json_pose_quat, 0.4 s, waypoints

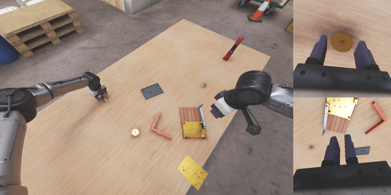R 449 -251 292, 0 1 -100, -57 82 1, 14. L 592 384 41, 0 0 -100, 88 -48 0, 58. Base. Head 8 60. Camera 226 10 728, 50 7 -87, 14 -99 0
{"right": {"position": [0.449, -0.251, 0.292], "rotation": [0.000, -0.296, 0.955, 0.005], "gripper": 0.014}, "left": {"position": [0.592, 0.384, 0.041], "rotation": [0.001, -0.860, -0.511, 0.000], "gripper": 0.058}, "base": [0.000, 0.000, 0.000], "head": [0.145, 1.045]}

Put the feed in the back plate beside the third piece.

{"left": {"position": [0.591, 0.384, 0.024], "rotation": [0.001, -0.860, -0.510, -0.001]}, "head": [0.136, 1.044]}
